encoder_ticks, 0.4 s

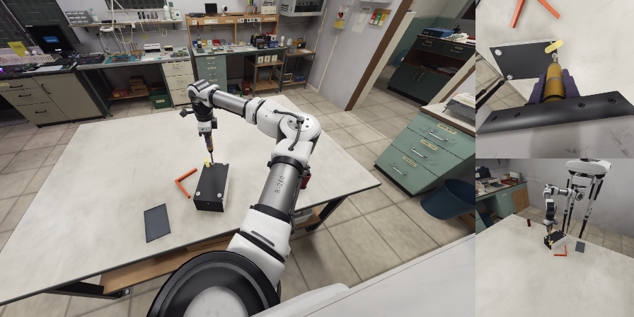R joints 50 101 -92 86 -79 89 -39, 805 -63 246, 0 -1 -100, 97 -25 0, 30. Torso joints 681. Base. Head -17 47. Camera 246 -23 713, 66 -20 -73, -29 -96 0
2614,3198,1002,3032,1147,3065,1604,30,681,0,0,2048,1854,2578

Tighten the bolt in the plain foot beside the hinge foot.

2613,3192,998,3030,1144,3060,1603,1,680,0,0,2048,1855,2578
